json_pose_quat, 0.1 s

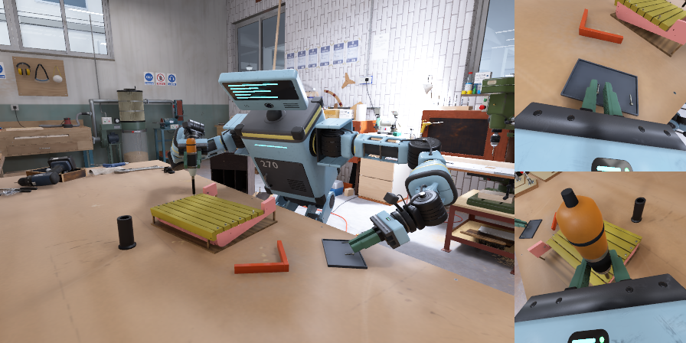R 537 -109 944, 59 58 -56, 70 -71 0, 35. L 512 498 792, 50 -70 -50, -81 -58 0, 13. Base. Camera 1240 719 1153, -78 -59 -22, -60 80 0
{"right": {"position": [0.537, -0.109, 0.944], "rotation": [0.180, -0.817, -0.334, -0.434], "gripper": 0.035}, "left": {"position": [0.512, 0.498, 0.792], "rotation": [0.229, 0.772, -0.395, 0.443], "gripper": 0.013}, "base": [0.000, 0.000, 0.000]}

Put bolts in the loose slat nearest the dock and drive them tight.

{"right": {"position": [0.537, -0.109, 0.945], "rotation": [0.179, -0.816, -0.335, -0.435], "gripper": 0.000}}
